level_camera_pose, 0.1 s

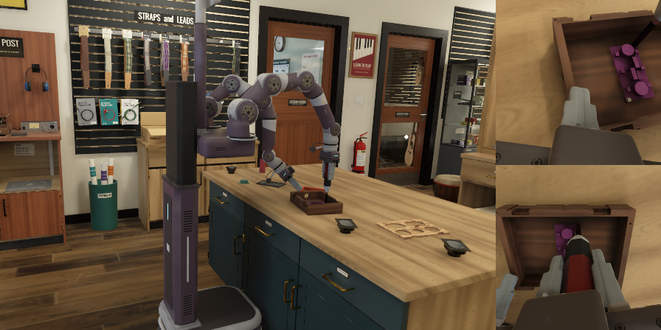R 390 398 1819, 0 100 0, 42 0 -91, 31. L 271 485 1923, 70 71 -8, -11 0 -99, 0. Base. Camera 554, 1 19 98, 100 -3 0
R597599705500600500542500409031 L568621731570571492489500401000 B500500500

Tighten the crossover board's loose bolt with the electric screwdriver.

R596594705500600500542500409000 L568622731570571492489500401000
